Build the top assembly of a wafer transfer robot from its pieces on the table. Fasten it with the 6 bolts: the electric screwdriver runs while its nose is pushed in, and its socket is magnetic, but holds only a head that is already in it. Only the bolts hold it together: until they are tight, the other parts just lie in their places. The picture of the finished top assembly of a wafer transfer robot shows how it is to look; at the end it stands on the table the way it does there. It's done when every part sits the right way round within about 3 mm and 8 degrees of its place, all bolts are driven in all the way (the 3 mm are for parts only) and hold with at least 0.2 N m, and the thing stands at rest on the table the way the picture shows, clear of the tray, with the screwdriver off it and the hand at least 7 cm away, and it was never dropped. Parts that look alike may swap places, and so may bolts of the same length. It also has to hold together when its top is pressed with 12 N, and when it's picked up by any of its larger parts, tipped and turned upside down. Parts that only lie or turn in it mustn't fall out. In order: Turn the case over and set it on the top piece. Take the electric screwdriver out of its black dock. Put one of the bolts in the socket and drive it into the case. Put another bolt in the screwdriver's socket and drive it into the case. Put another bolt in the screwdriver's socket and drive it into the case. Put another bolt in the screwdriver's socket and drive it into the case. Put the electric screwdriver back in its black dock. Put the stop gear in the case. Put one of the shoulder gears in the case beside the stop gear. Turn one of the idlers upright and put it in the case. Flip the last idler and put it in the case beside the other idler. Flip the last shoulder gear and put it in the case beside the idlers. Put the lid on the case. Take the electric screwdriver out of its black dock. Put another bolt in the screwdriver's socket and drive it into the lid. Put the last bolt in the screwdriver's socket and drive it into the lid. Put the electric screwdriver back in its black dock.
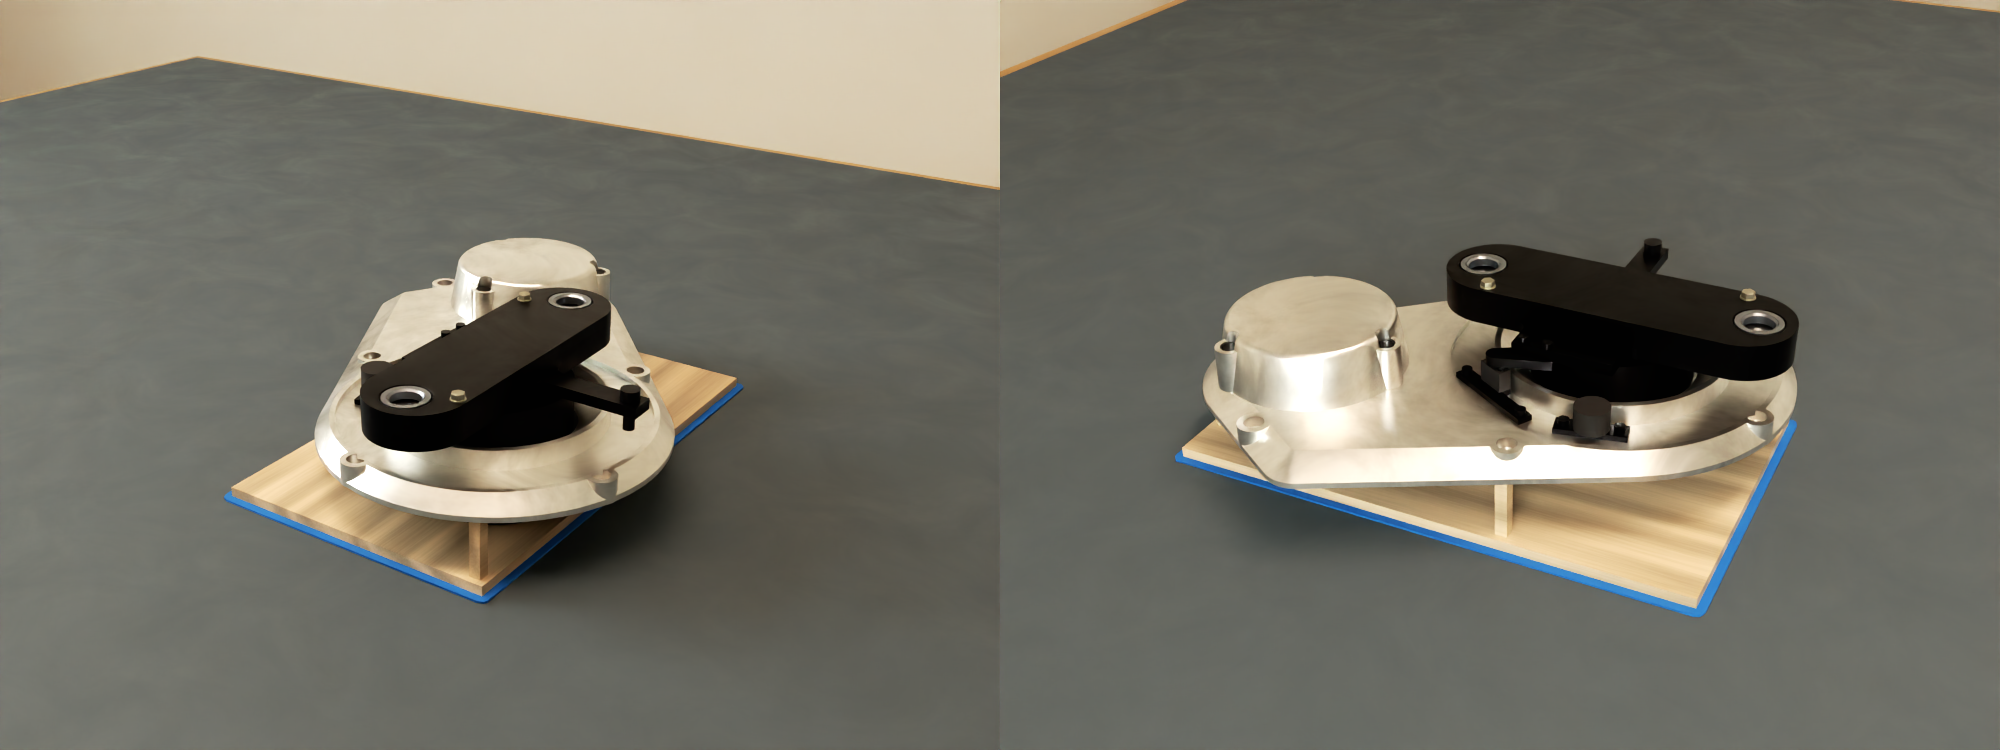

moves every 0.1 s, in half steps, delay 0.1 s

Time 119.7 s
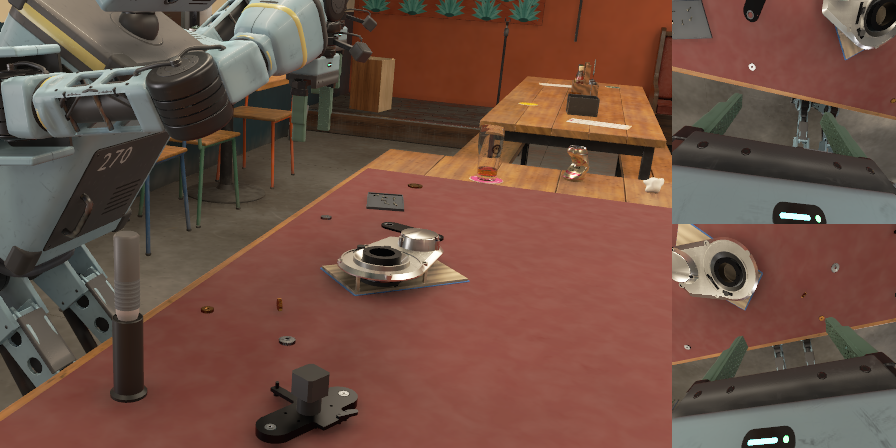C517 R491560573500600500469500405110e450538517 L495553670500600500469500405110e453507735

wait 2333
R500498500 L500498500
R500486500 L500486500e490478497
R499468502e495468502 L498470499e481450493
R497452501499500497500e492452503 L497454501499500497500e479432492
R498448499e491446505 L497446501e481426493
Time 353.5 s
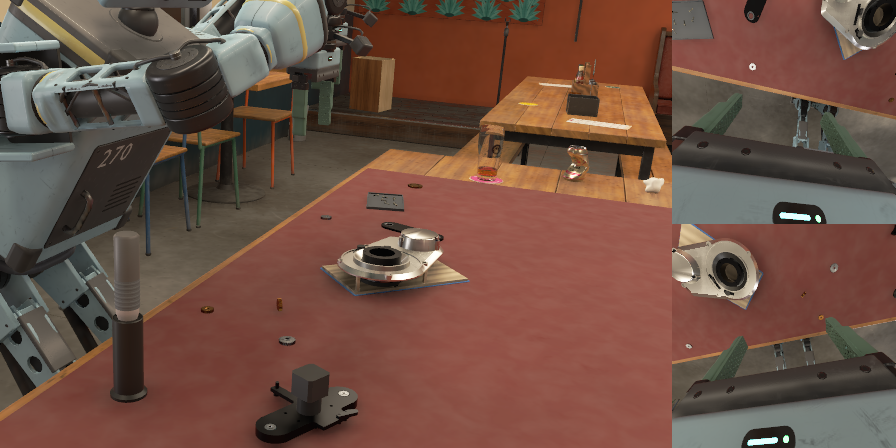C517 R491554573500600500469500405110e449532517 L494548670500600500469500405110e449498734

R500448500e491446505 L500448500e486426491
R500456500e491454505 L500458500e491432491
R503472499 L502472501e496448494
R503494499501500503500 L503490499501500503500
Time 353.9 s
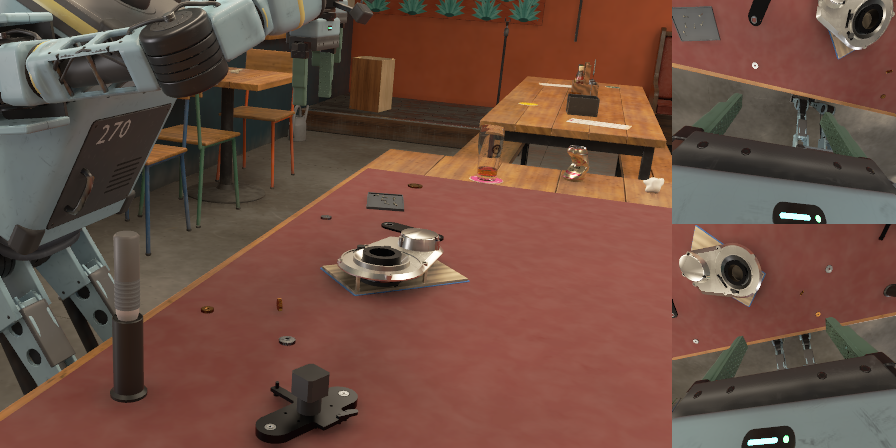C517 R490544573501600500469500405110e448523518 L494538671501600500469500405110e447487732

hold
hold
hold
hold
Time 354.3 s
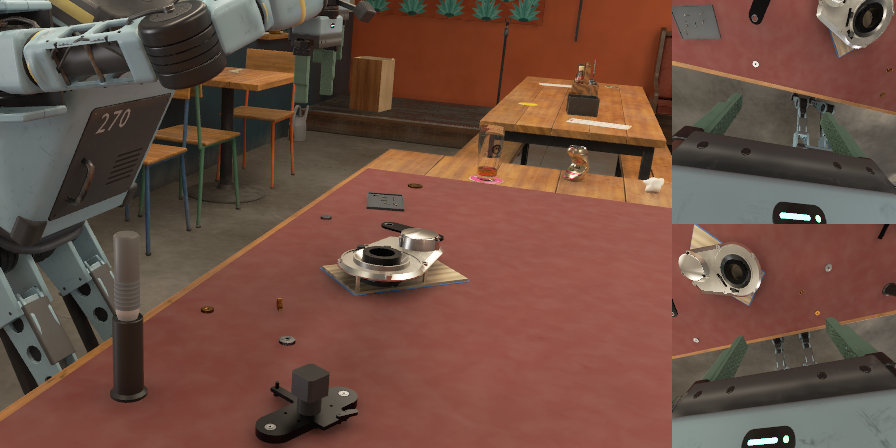C517 R491544573500600500469500405110e447521518 L495537670500600500469500405110e447484731

hold
hold
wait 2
L500500500
hold
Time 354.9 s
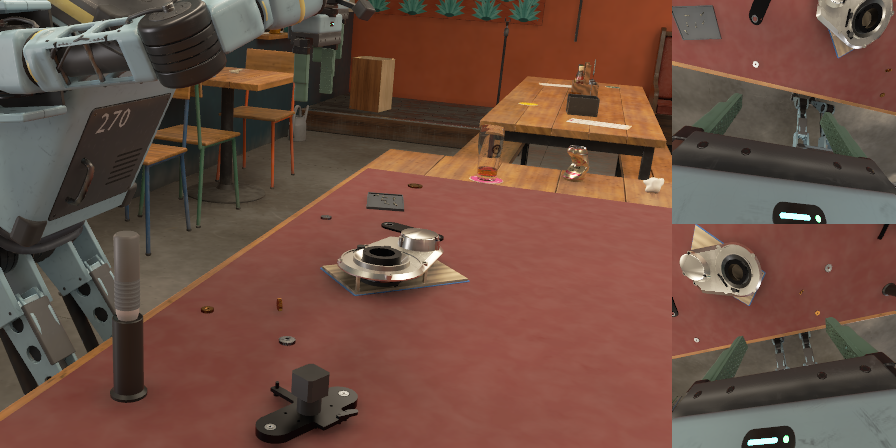C517 R491544573500600500469500405110e447521518 L495537670500600500469500405110e447484731

hold
hold
R500500500
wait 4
B500499500
B500496500
B500492500
B500488500
B500483500
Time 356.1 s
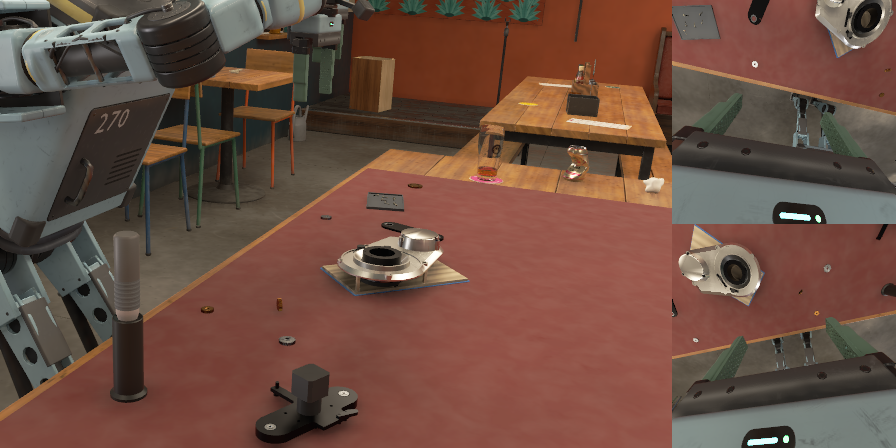C517 R490544571500600500469500405110e446521515 L494537668500600500469500405110e446484728

B500479500
B500476500
B500473500
B500470500
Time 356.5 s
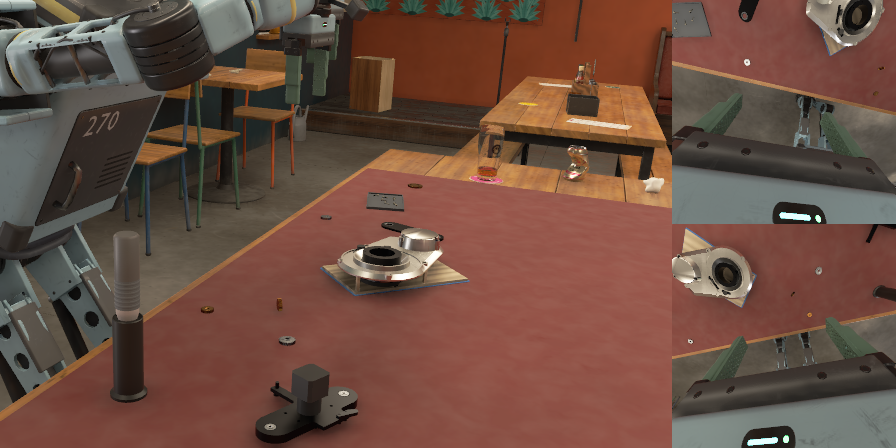C517 R487544562500600500469500405110e443521505 L491537659500600500469500405110e443484718

B500467500
B500465500
B500464500
B500463500
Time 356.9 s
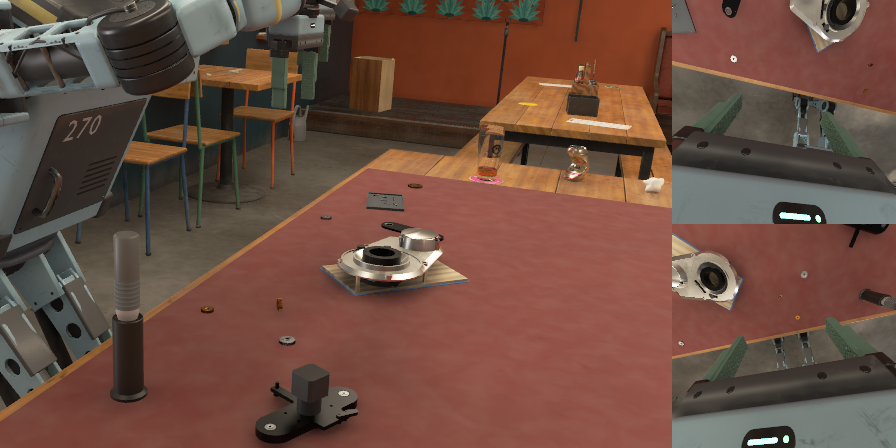C517 R483544550500600500469500405110e440521495 L487537647500600500469500405110e439484708

B500463500
B500463500
B500464500
B500465500
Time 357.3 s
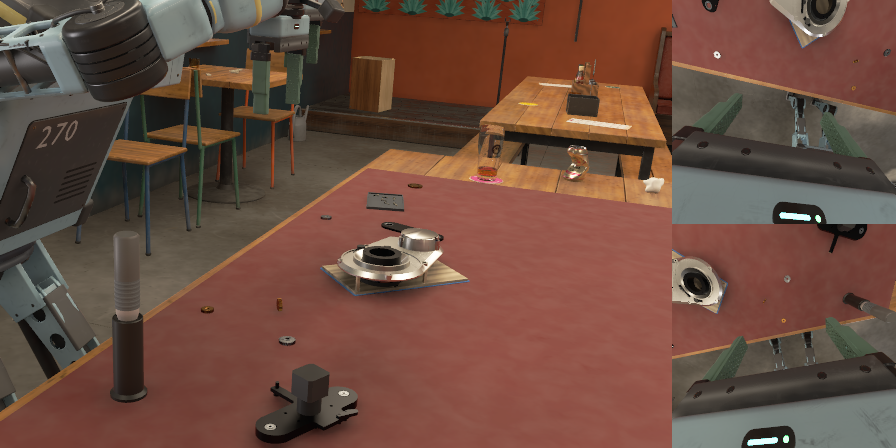C517 R478544534500600500469500405110e435521479 L482537631500600500469500405110e434484692

B500467500
B500469500
B500472500
B500476500
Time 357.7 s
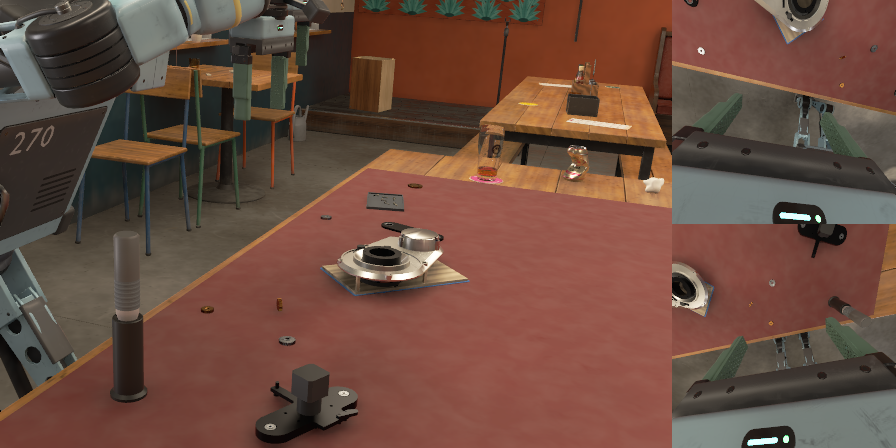C517 R473544520500600500469500405110e430521465 L477537617500600500469500405110e430484678

B500479500
B500483500
B500487500
B500491500
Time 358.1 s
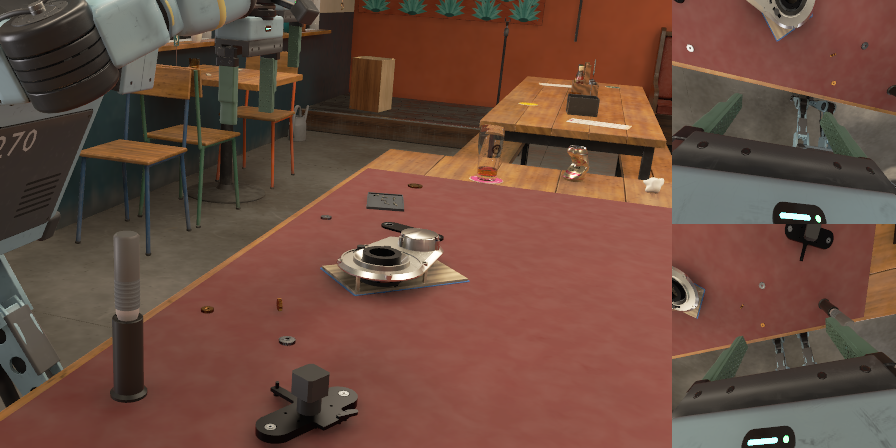C517 R470544511500600500469500405110e427521456 L474537608500600500469500405110e427484669

hold
hold
hold
hold
